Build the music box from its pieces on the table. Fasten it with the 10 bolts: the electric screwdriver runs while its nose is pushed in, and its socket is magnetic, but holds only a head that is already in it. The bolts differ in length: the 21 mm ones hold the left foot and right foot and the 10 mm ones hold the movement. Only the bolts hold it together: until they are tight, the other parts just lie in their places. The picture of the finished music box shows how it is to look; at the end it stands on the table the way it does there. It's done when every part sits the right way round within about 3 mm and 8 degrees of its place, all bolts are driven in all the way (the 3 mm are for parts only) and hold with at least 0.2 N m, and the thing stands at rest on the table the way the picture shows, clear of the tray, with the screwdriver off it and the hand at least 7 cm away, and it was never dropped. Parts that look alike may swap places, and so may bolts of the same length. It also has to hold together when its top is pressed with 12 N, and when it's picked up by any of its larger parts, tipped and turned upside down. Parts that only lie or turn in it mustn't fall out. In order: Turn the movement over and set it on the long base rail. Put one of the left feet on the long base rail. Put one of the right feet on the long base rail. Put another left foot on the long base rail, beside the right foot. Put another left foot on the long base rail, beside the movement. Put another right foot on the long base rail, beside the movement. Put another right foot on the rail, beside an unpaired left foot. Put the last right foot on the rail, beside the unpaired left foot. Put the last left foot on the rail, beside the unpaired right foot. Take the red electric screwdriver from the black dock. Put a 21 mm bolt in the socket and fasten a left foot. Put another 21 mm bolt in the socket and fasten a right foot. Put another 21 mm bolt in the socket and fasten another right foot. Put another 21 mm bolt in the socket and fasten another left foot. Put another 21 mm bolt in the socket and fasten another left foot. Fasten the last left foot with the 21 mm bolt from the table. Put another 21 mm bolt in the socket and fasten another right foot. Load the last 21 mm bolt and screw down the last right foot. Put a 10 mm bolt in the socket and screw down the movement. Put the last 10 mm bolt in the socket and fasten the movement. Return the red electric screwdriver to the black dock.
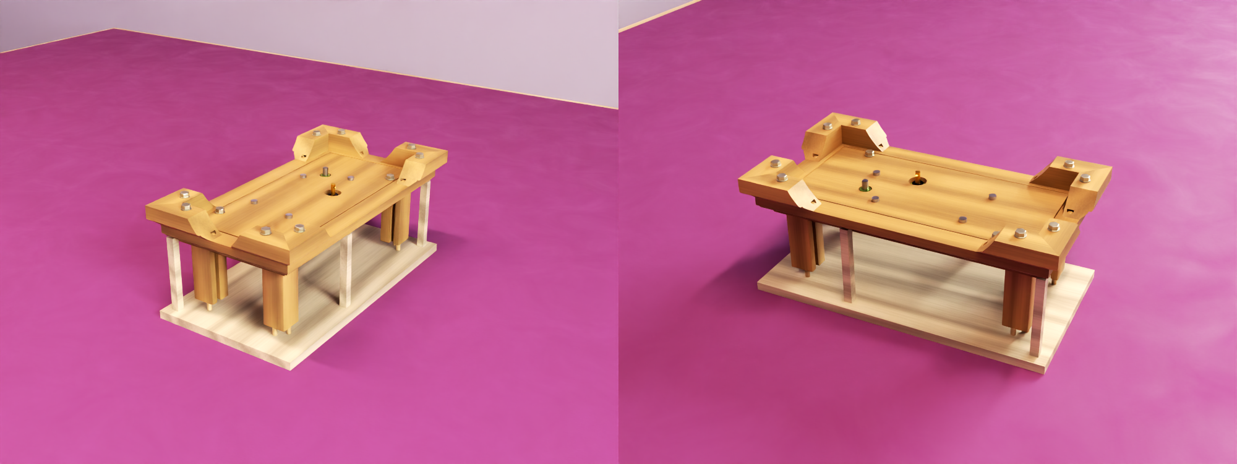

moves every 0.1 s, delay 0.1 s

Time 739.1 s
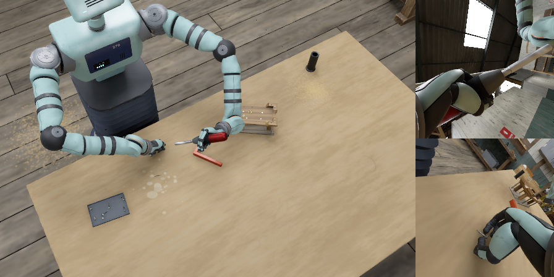C559 R450875457499600499580501560003t515528590i515551591m506537562e371794428 L498823432457519412545589497000t512466602i518461603m505465601e520793527

hold
R499499500t501504499i501497499m500500497
R499499500t500502500i500498500m500500497
R499499501
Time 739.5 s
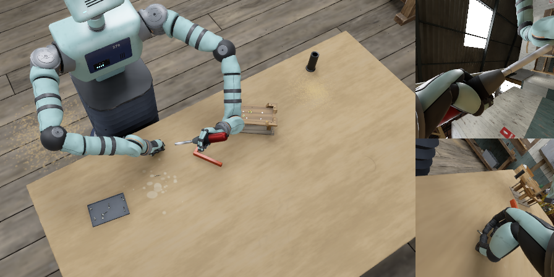C559 R450875456499600499580501560000t515534588i516547589m506537559e371794428 L498823432457519412545589497000t512466602i518461603m505465601e520793527

Rt500500501i500500501m500500497
Rt500501501i500499501
Rm500500499
R499500501i500499500
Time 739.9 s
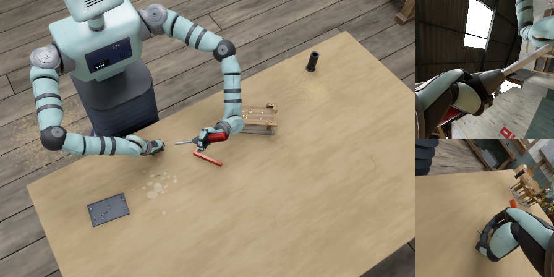C559 R450875456499600499580501560000t515534589i516546590m506537555e371794428 L498823432457519412545589497000t512466602i518461603m505465601e520793527

Rt500502500i500499500m500500501
hold
hold
R499499501
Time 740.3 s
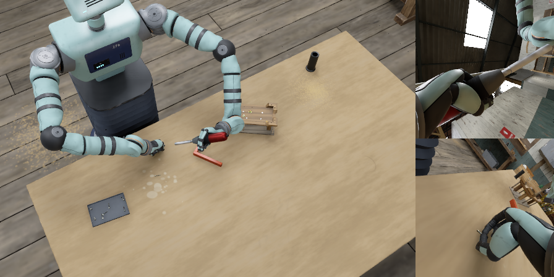C559 R450875457499600499580501560000t515535589i516546590m506537556e371794428 L498823432457519412545589497000t512466602i518461603m505465601e520793527

R499497500
R498494500t500502499i500498499
R498491501
R499489502t500503499i500497499
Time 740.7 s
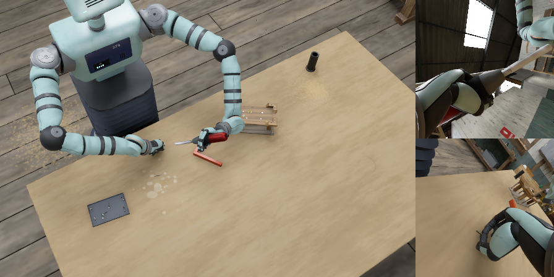C559 R449874456499600499580501560000t515535589i516546591m506537556e371794427 L498823432457519412545589497000t512466602i518461603m505465601e520793527

R499489501t501504498i501496498m500500499
R499489501m500501498
R499490501t501505498i501495498
R499492501m500501498
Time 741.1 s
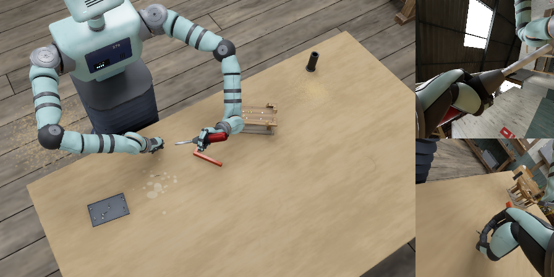C559 R450870456499600499580501560000t515535589i516546591m506537555e370791427 L498823432457519412545589497000t512466602i518461603m505465601e520793527

Rt500505497
hold
hold
hold
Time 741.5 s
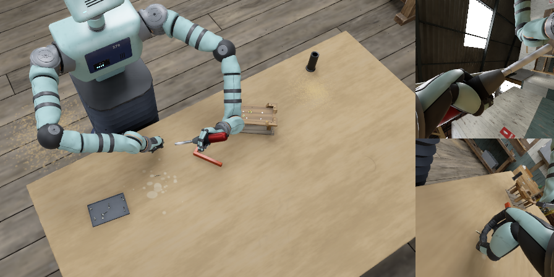C559 R450868456499600499580501560000t515535590i516546591m506538553e370790427 L498823432457519412545589497000t512466602i518461603m505465601e520793527

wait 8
R499497502500499500500 L498499502
R502493507498496498500 L495505503503501499500e498499496
R505488512497492496500 L493511505507502498500
R505488515495488494500 L490515507511503496500
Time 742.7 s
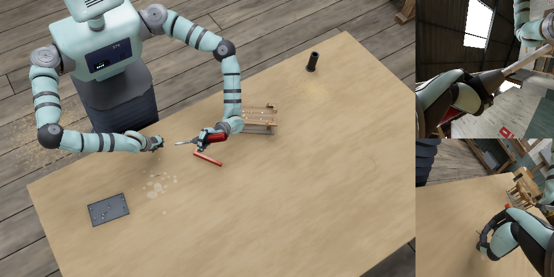C559 R450867457500600498578501562000t515535590i516546591m506538553e371789427 L497825432456520412545589498000t512466602i518461603m505465601e520792527

R506490517494485493500t501505497 L489518509514504495500
R507492517494484493500 L489520508515504495500
R507494514494485493500 L489520506515504495500
R507497510495486494500 L488520506515504495500
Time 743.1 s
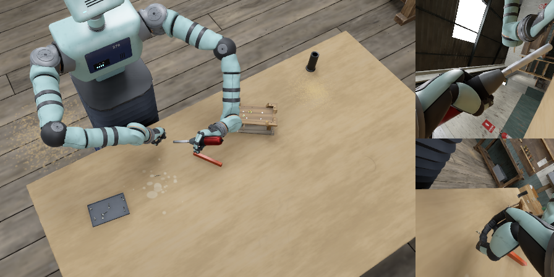C559 R454863464511599491563500578000t515535590i516546591m506538553e374787428 L493835435454538420551585512000t512466602i518461603m505465601e520790527

R508499505496487494500 L489519506514504495500e495494490
R509497500497492496500 L490515505511503496500
R509494495 L492511505508502497500
R509493495 L495505504
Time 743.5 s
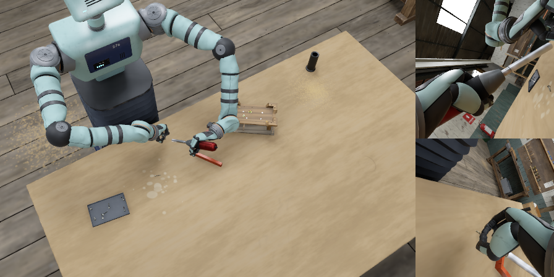C559 R459863465521597487548501588000t515535590i516546591m506538553e377789429 L489845438452556432556579525000t512466602i518461603m505465601e519787524

R508493496
R504495498
hold
hold
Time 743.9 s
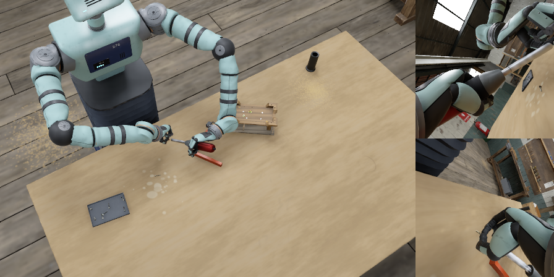C559 R462861463520597487548501588000t515535590i516546591m506538553e379789430 L488847439452558434557577527000t512466602i518461603m505465601e519787524

hold
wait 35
R500498500499501501500
R501498501495504503500
R501497502492506505500
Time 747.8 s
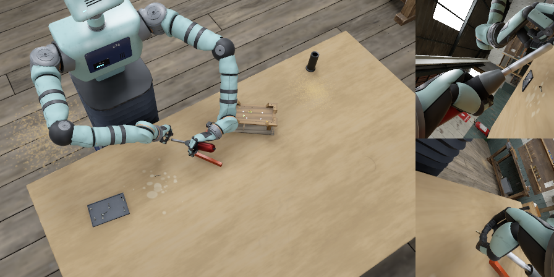C559 R463861463520597486549502587000t515535590i516546591m506538553e380789430 L488847439452558434558577527000t512466602i518461603m505465601e519787524

R502496503490507506500
R502496502489508506500
R502496501490508505500 Lt501477489
R501497501493505504500
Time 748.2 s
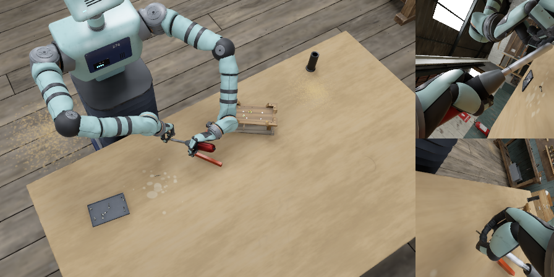C559 R464860463509595471557519580000t515535590i516546591m506538553e388778433 L488847439452558434557577527000t512466602i518461603m505465601e519787524

R499498501496502502500
hold
R498498500
hold
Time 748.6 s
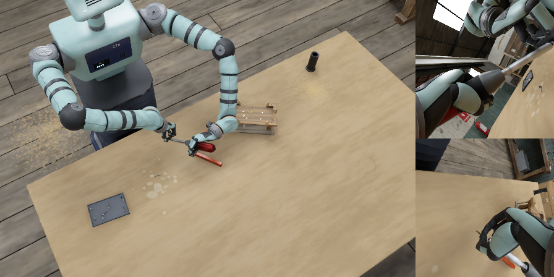C559 R464860463504593465560526576000t515535590i516546591m506538553e392774436 L488847439452558434557577527000t512466602i518461603m505465601e519787524

hold
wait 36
R499498500
R500498499
R500497499
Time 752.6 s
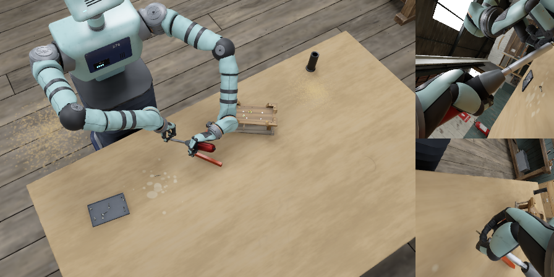C559 R464859463504593465560526576000t515535590i516546591m506538553e392774436 L488847439452558434558577527000t512466602i518461603m505465601e519787524

R500497500 Li498518490
R501497500
hold
Li498518489
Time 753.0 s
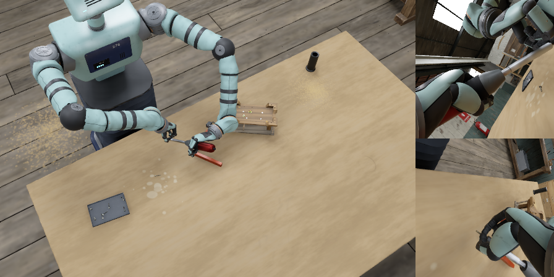C559 R465859462504593465560526576000t515535590i516546591m506538553e392774436 L488847439452558434557577527000t512466602i517460603m505465601e519787524

L498498501
hold
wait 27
Rt499506496
hold
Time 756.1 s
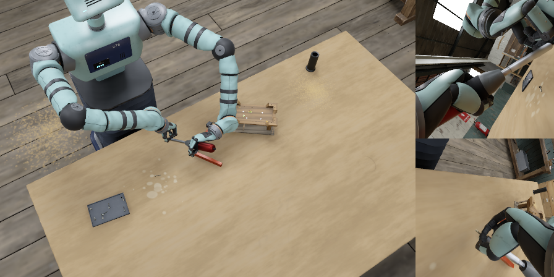C559 R465859462504593465560526576000t516535590i516546591m506538553e392774436 L488847439452558434557577527000t512466602i517461603m505465601e519787524

hold
hold
hold
R498499501499501503500
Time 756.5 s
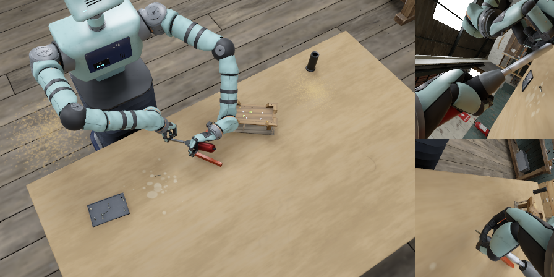C559 R465859462504593465560526576000t515535590i516546591m506538553e392774436 L488847439452558434557577527000t512466602i517461603m505465601e519787524

R497499502497501506500
R496499503496501507500
R496500503496501506500
hold
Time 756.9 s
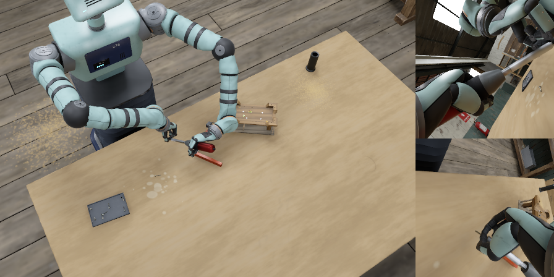C559 R464859463497592461559533574000t514535590i516546591m506538553e395773438 L488847439452558434558577527000t512466602i518461603m505465601e519787524

hold
hold
R498499501500500500500
hold
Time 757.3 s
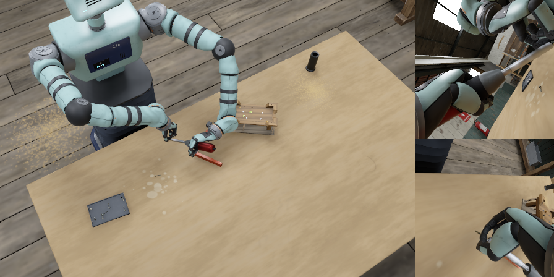C559 R464859463495591460558536573000t514535590i516546591m506538553e397772439 L488847439452558434558577527000t512466602i518461603m505465601e519787524

hold
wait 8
Rt501505496
hold
Rt501505497
